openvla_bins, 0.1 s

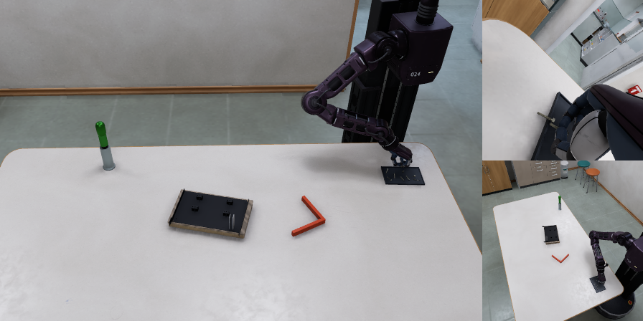R 618 25 1958, 6 82 57, 99 2 -14, 0, tips 15 34 90, 16 45 91, 6 37 57, -8 35 51, -18 34 46. Base. Camera 1328, 1 -75 -66

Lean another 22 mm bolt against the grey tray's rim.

127 129 129 126 124 125 0 128 128 128 128 128 128 128 128 128 128 128 128 128 128 128 128 128 128
